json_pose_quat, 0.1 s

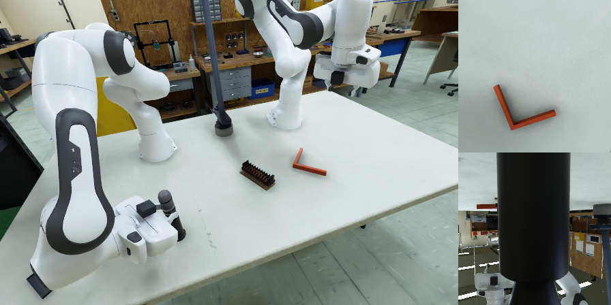R 556 -329 885, -48 84 -26, -87 -50 0, 35. L 410 333 1071, -7 16 -98, 92 40 0, 62. Camera 993 -253 1360, -78 21 -59, 31 95 -7
{"right": {"position": [0.556, -0.329, 0.885], "rotation": [0.303, -0.687, 0.397, 0.528], "gripper": 0.035}, "left": {"position": [0.410, 0.333, 1.071], "rotation": [0.073, -0.546, -0.834, -0.047], "gripper": 0.062}}

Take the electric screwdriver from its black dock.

{"right": {"position": [0.557, -0.329, 0.920], "rotation": [0.303, -0.688, 0.397, 0.527], "gripper": 0.025}, "left": {"position": [0.412, 0.312, 1.076], "rotation": [0.067, -0.541, -0.837, -0.044]}}
